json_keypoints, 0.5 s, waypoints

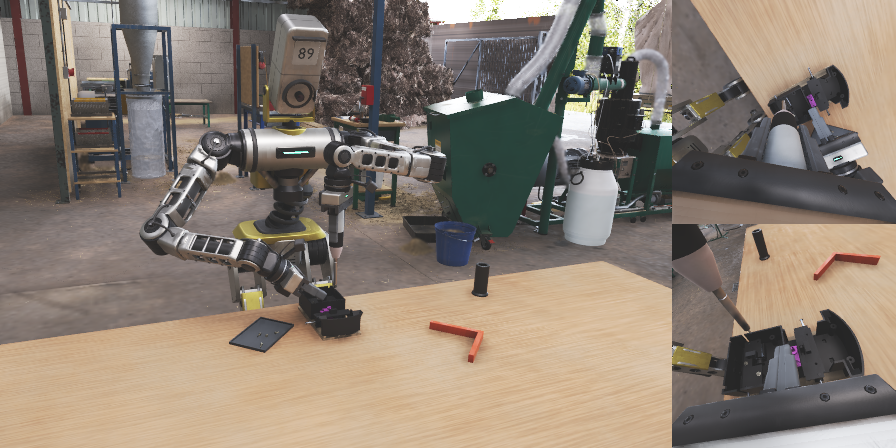R 428 -29 77, 0 82 -58, 100 0 0, 0. L 377 29 212, 0 1 -100, 76 -65 -1, 36. Base. Camera 1658 -474 643, -89 35 -28, 36 93 3
{"right": {"points": [429.0, -127.4, 146.3, 418.5, -29.3, 77.2, 438.5, -29.3, 77.1]}, "left": {"points": [377.8, 28.7, 332.4, 398.8, 11.0, 212.2, 356.1, 48.0, 212.5]}, "base": [0.0, 0.0, 0.000]}

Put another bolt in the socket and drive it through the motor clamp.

{"right": {"points": [428.5, -125.7, 140.8, 418.0, -27.7, 71.7, 438.1, -27.6, 71.7]}, "left": {"points": [378.2, 29.2, 316.2, 395.4, 14.7, 196.1, 360.3, 45.1, 196.3]}}
